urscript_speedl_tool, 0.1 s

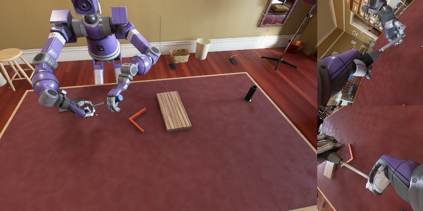R -364 694 636, 59 37 71, 35 68 -64, 0, tips 18 41 106, 19 53 107, 7 45 63, -10 43 56. L -212 647 579, 11 85 -51, 65 33 68, 0, tips 18 -66 115, 21 -75 125, 5 -43 122, -13 -61 121. Base. Camera 789, 1 73 68, 100 -2 0

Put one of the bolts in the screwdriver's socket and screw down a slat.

speedl(in_tool([0.002, 0.002, -0.009, -0.26, -0.02, -0.09]), a=5) # right
rq_move(255) # right
set_thumb([0.000, 0.000, 0.000]) # right
set_index([0.000, 0.000, 0.000]) # right
set_middle([0.000, 0.000, 0.000]) # right
set_ring([0.000, 0.000, 0.000]) # right
speedl(in_tool([0.000, 0.000, 0.000, 0.00, 0.00, 0.00]), a=5) # left
rq_move(255) # left
set_thumb([0.000, 0.000, 0.000]) # left
set_index([0.000, 0.000, 0.000]) # left
set_middle([0.000, 0.000, 0.000]) # left
set_ring([0.000, 0.000, 0.000]) # left
set_base([0.000, 0.000, 0.00])
